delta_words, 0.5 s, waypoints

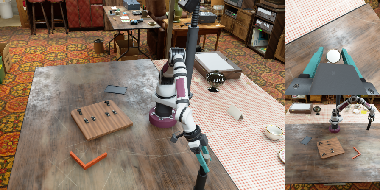R 286 771 735, 47 86 -17, -35 0 -94, 52. Camera 932, 2 52 85, 100 -3 0

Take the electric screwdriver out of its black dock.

R left 1 down 30 near 1 tipaway 0
